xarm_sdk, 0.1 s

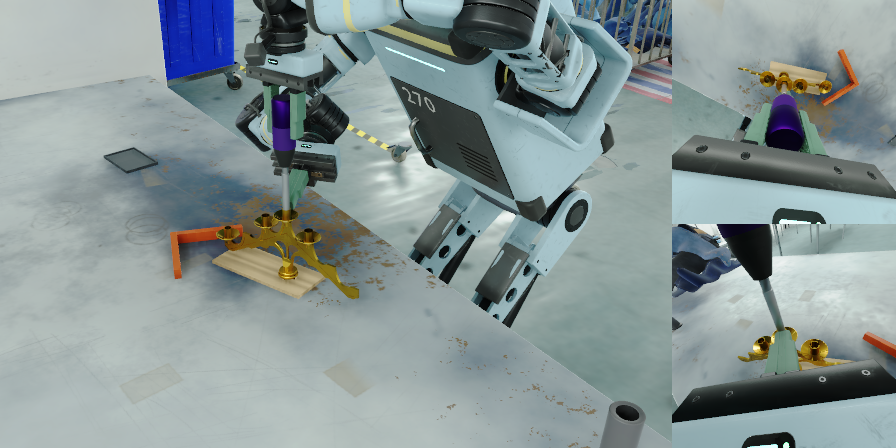R 481 75 899, 71 62 -34, 66 -76 0, 0. L 494 91 1034, 1 0 -100, 35 -94 0, 36. Base. Camera 1000 1012 1442, -48 -73 -48, -84 54 1
right.set_servo_cartesian([480.9, 75.0, 898.6, -179.8, -70.1, 40.7])
right.set_gripper_position(0)
left.set_servo_cartesian([493.5, 90.7, 1034.1, 179.9, -0.8, 20.4])
left.set_gripper_position(277)
base.move(0.0, 0.0, 0.0)

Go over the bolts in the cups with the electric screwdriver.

right.set_servo_cartesian([480.8, 75.1, 894.8, -179.7, -70.0, 40.8])
right.set_gripper_position(1)
left.set_servo_cartesian([493.5, 90.6, 1034.1, 179.8, -0.8, 20.2])
left.set_gripper_position(2)
base.move(-0.2, 0.0, 0.0)
